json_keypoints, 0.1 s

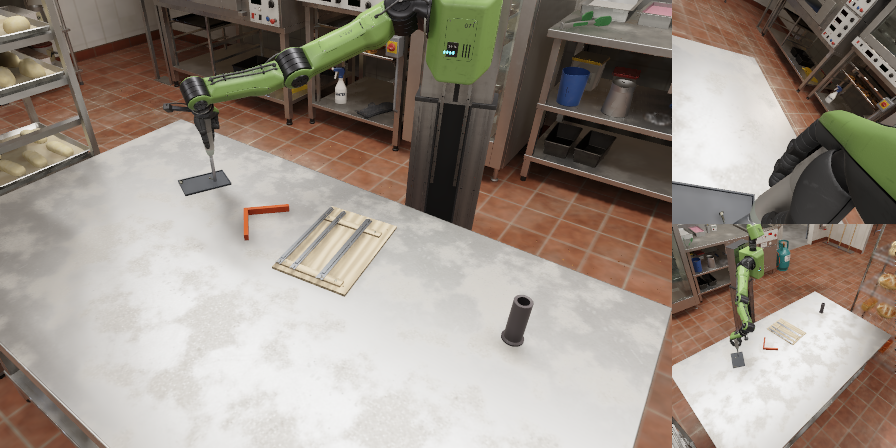R 335 -689 148, -5 2 -100, -93 -38 4, 22, tips 16 21 124, 24 57 125, 6 58 125, -11 43 57. Base. Camera 1537 94 845, -77 -24 -59, -30 95 0
{"arm": {"points": [340.6, -691.5, 267.9, 354.2, -681.1, 147.3, 315.6, -696.9, 148.8], "thumb": [15.9, 20.8, 124.0], "index": [24.1, 56.9, 124.8], "middle": [6.0, 57.9, 125.3], "ring": [-10.9, 43.2, 56.6]}, "base": [0.0, 0.0, 0.000]}

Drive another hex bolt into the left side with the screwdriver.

{"arm": {"points": [341.3, -687.5, 268.6, 348.3, -680.0, 148.3, 323.0, -689.8, 149.3], "thumb": [16.1, 40.8, 119.1], "index": [22.1, 47.9, 121.8], "middle": [5.6, 49.9, 121.3], "ring": [-10.8, 43.5, 55.8]}}
